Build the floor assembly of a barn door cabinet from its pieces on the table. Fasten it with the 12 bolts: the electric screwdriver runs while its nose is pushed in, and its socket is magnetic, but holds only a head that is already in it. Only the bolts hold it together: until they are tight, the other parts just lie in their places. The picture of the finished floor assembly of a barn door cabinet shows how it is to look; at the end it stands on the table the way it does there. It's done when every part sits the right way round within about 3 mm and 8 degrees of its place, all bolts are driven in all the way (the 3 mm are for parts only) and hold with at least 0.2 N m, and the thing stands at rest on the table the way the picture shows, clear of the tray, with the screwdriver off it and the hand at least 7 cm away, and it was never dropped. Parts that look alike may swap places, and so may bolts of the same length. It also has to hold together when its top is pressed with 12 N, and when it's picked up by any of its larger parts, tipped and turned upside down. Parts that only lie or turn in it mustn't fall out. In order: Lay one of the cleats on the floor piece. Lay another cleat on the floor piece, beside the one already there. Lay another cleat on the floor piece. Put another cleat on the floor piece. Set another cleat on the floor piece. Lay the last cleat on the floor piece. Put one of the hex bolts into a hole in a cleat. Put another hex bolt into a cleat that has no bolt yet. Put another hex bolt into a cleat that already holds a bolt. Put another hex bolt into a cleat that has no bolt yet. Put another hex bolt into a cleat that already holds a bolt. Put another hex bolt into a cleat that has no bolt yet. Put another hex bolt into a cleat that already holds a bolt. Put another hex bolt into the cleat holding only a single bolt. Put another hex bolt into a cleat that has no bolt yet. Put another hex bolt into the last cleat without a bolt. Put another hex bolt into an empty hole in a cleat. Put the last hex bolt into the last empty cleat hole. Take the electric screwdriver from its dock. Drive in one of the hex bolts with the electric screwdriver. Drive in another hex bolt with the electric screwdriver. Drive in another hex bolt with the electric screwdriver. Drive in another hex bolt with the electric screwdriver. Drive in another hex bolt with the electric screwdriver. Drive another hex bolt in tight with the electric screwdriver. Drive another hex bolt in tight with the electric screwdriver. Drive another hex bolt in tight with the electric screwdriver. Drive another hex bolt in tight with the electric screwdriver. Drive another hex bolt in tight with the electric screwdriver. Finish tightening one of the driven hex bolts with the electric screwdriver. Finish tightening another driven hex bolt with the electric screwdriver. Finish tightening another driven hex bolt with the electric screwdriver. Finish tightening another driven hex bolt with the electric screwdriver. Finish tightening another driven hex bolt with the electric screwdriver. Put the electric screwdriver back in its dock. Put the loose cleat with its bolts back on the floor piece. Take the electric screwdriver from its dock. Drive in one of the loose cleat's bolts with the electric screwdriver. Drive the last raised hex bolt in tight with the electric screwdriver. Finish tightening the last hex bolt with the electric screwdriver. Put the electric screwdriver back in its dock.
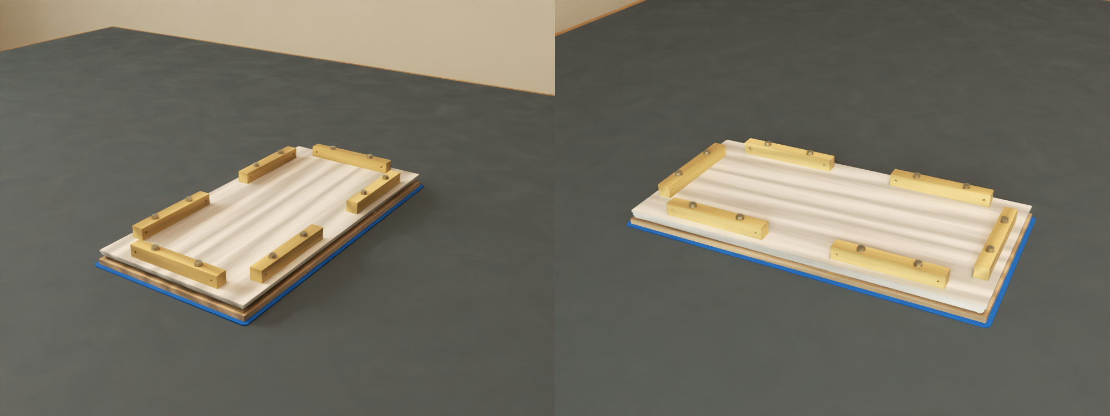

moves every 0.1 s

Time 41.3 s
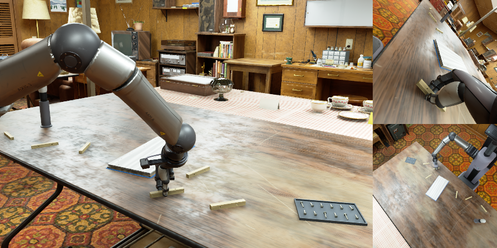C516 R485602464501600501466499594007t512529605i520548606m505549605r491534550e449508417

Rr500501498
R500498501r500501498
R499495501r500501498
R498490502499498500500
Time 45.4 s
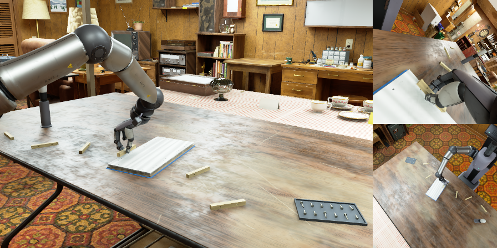C516 R451595521500600501409500542007t512529605i520548606m505549605r491536547e444508462

hold
hold
hold
R498501500
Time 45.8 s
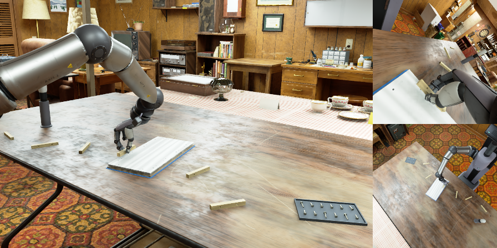C516 R451595521500600501409500542007t512529605i520548606m505549605r491536547e444508462

R496504500
R496506500
R496508500
R497507500
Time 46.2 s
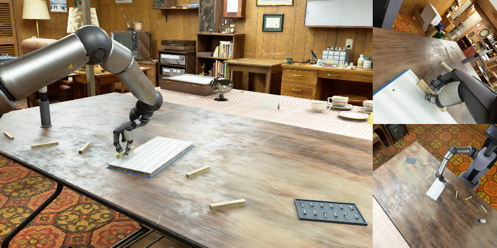C516 R450597521500600501409500542007t512529605i520548606m505549605r491536547e444509462

R497507500
R498505500
R499503500
hold
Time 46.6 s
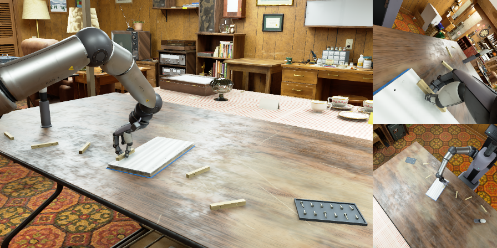C516 R450599521500600501409500542007t512530605i520549606m505549605r491536547e444510463

hold
Rt502513496
hold
hold
hold
hold
Rm499494498
hold
Rm500494497
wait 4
R499501500
Rt501512496
Rt501506498i500497499m500497499
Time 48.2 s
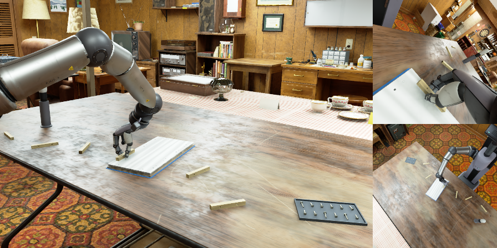C516 R450599521500600501409500542007t512530605i520549606m506549605r491536547e444510463

Rt500499500i500501500m500501500
Rt500498500i500502500m500502500
Rt500497500i500503500m500503500
Rt500496500i500504500m500504500
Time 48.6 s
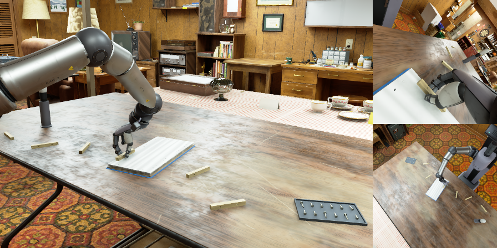C516 R450599521500600501409500542011t512528604i520551606m506551605r491536547e444510463

Rt500490500i500509500m500509500r500499502
Rt500489500i500507500m500510500r500498505
Rt500489500m500506500r500498506
Rt500492500m500501500
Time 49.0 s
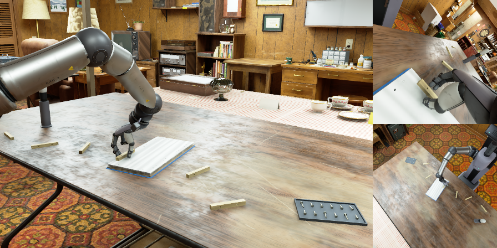C516 R450599521500600501409500542028t512519604i520559606m506560605r491534552e444510463

Rt500494500r500500503
R499498500m499498500r500500502
R499494500t500497501r500500502
R495485502t500499501m500499500
